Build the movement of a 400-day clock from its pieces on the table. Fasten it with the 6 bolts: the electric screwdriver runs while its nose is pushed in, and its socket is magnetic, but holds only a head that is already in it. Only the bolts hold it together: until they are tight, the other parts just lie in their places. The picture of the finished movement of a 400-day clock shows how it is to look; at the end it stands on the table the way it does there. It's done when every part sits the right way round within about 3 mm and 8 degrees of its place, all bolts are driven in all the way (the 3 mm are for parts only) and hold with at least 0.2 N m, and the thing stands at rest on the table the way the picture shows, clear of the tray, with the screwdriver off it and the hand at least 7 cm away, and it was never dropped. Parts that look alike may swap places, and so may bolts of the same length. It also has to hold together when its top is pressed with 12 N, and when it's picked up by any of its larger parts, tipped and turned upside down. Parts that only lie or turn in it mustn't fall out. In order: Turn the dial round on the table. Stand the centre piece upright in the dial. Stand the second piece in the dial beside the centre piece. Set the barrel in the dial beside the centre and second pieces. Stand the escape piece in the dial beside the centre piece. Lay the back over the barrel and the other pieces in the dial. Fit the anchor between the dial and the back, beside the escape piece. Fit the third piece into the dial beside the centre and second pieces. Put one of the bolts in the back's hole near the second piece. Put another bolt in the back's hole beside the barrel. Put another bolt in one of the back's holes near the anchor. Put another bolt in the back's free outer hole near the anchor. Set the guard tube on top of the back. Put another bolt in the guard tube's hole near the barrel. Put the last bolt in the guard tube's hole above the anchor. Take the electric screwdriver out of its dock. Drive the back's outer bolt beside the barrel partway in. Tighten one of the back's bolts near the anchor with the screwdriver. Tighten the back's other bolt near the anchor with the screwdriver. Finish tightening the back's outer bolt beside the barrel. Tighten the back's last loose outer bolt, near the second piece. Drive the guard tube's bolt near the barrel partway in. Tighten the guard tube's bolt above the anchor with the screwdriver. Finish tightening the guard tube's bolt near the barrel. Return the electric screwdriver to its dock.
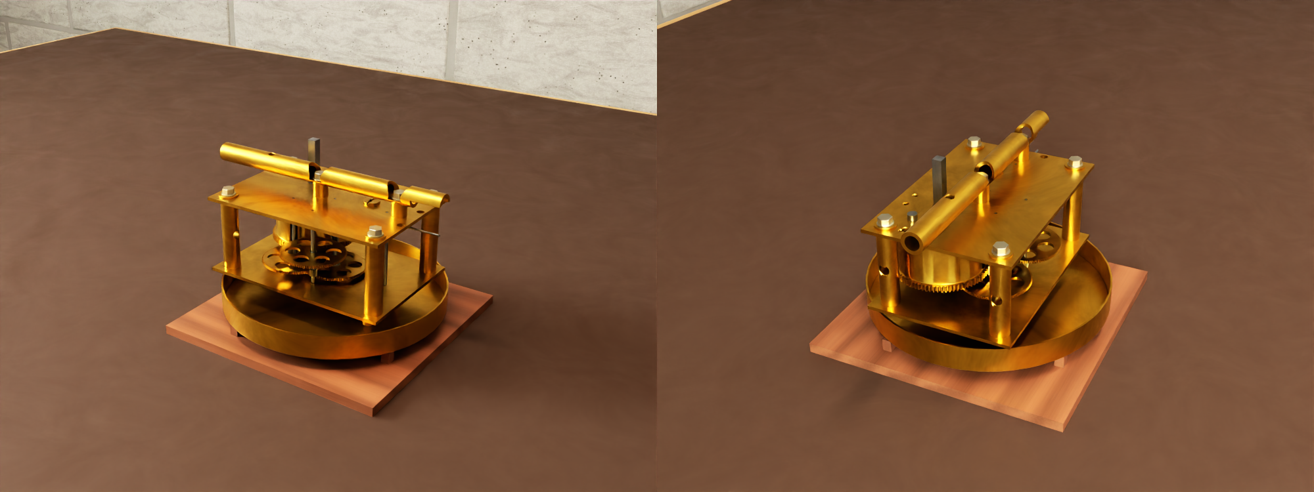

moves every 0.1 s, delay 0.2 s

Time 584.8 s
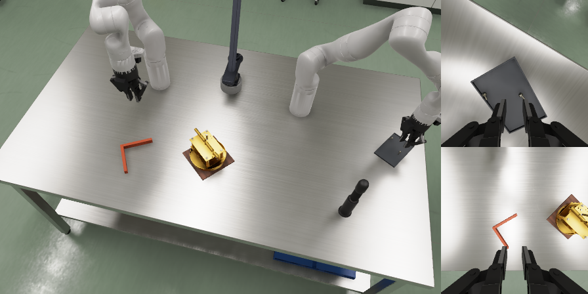C556 R419739460500600500597500474023e399639534 L678797451496600496527497404024e624662449

L502500499500482501500e498506491
L501501500500483501500
L501500499500485501500
L502500499500486501500
L502500499500484501500
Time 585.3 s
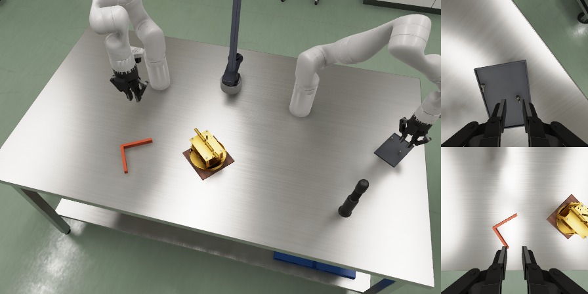C556 R419739460500600500597500474023e399639534 L678797450495600495558498418024e623665446

L501501499500486501500
L501500500500490501500
L501500500500494501500
L500500500
hold
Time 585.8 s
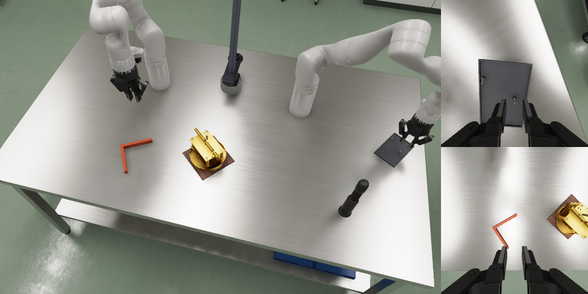C556 R419739460500600500597500474023e399639534 L679797450495600493576499435024e623666443

hold
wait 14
L500500500500500500489
L500503500500501500500
L500508500500502500500
L499513500500504500500
